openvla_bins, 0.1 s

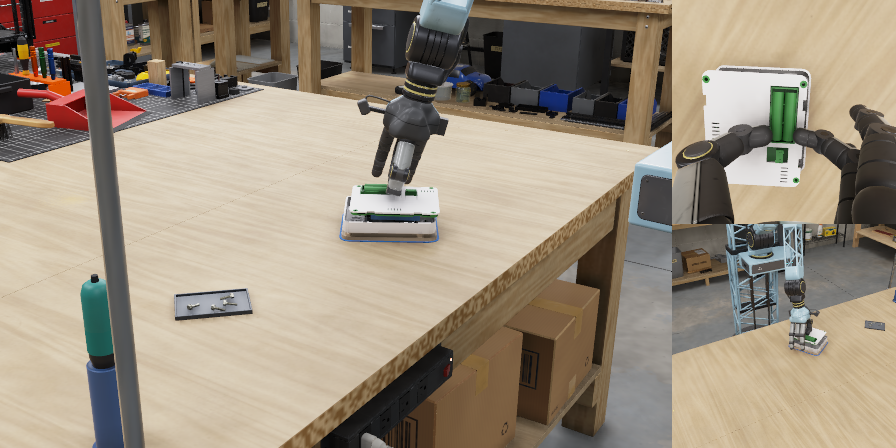R 106 -69 1651, -23 90 37, 7 -36 93, 25, tips 0 -27 159, 30 94 176, 0 21 161, -30 97 176. Camera 602, -1 -93 -36

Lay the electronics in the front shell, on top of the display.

127 128 129 128 128 129 17 128 128 128 128 128 128 128 128 128 128 128 128
